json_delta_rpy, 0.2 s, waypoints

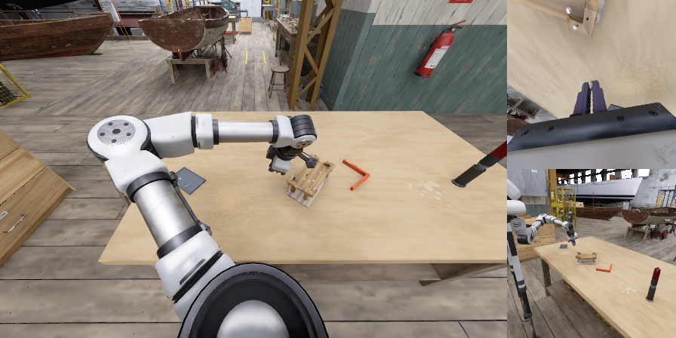R 681 -69 150, 36 21 -91, -93 21 -31, 6. Base. Head 0 46. Camera 250 0 587, 69 0 -72, 0 -100 0

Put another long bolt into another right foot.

{"arm": {"position": {"x": -8.9, "y": -37.4, "z": -2.4}, "rotation": {"roll": 6.8, "pitch": 4.2, "yaw": -4.7}, "grip": 0.00}}
